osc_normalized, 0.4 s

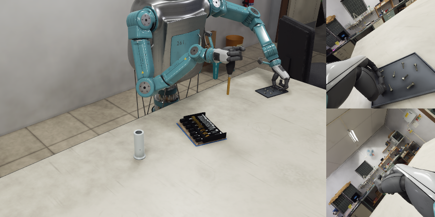R 563 -73 335, 70 71 10, 70 -71 8, 0, tips 37 65 102, 20 34 73, 5 33 72. L 491 370 -3, 5 -17 -98, -100 -5 -4, 0, tips 18 -40 104, 19 -54 106, 7 -44 63. Base. Camera 1350 -1232 823, -65 58 -48, 67 75 0

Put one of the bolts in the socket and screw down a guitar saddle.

[0.000, 0.000, 0.000, 0.000, 0.000, 0.000, 1.00, 0.000, 0.000, 0.000, 0.000, 0.000, 0.000, 0.000, 0.000, 0.000, 0.001, 0.000, 0.078, 0.000, 0.000, 0.000, 1.00, 0.003, -0.008, -0.002, 0.001, 0.007, 0.003, 0.000, 0.000, 0.000, 0.000, 0.000, 0.000]
